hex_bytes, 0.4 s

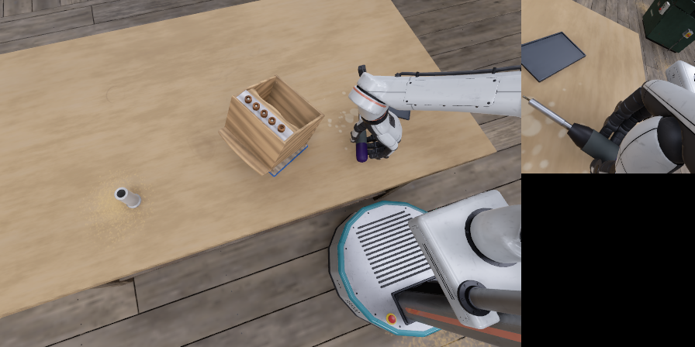R 360 773 413, -17 98 5, 98 17 -6, 30, tips 23 41 176, 30 92 178, 6 92 178, -18 91 173, -39 89 155. Base. Camera 838, 2 94 35, 100 -3 0

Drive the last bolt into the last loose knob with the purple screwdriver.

7F462846A909725959E427F07FF80D800800800800800800800800800800800800800800800
